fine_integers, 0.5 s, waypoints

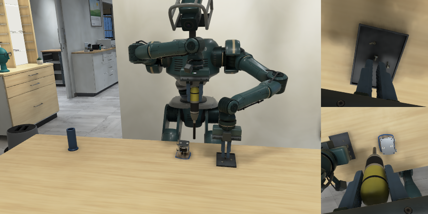R 493 46 261, 0 0 -100, 0 -100 0, 35. L 508 176 29, 0 -1 -100, 3 100 -1, 8. Base. Camera 1529 115 530, -94 -19 -28, -19 98 -3
49332,4596,26053,31404,12,29,3475,50753,17578,2859,446,31397,-90,829,0,0,0

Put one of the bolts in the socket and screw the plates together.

49312,4594,26175,31405,11,30,0,50786,17581,1405,438,31390,-81,915,0,0,0
